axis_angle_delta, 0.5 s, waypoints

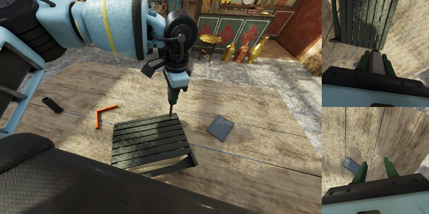R 432 -441 257, -1 0 -100, -89 -46 1, 46. L 477 52 254, 1 0 -100, 89 46 1, 34. Base. Head 15 50. Camera 192 19 537, 62 17 -77, 26 -97 0

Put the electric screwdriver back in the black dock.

right position: 0.0 0.0 0.0; rotation: -0.79 0.57 -0.21 0.1
left position: -1.4 20.5 0.1; rotation: -0.22 0.98 -0.02 0.4; gripper: 0.0
base: 0.0 0.0 0.0
head: -0.1 0.0
